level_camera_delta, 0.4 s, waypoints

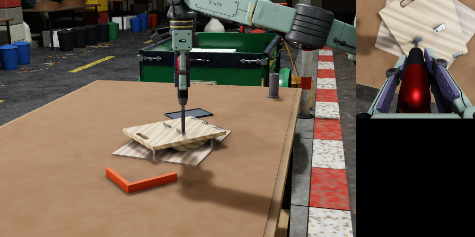R 7 289 1358, 0 100 -1, -4 1 100, 29. Base. Camera 483, -1 28 96, 100 2 0

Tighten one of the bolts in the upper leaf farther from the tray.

R500495500500500500486 B500500500
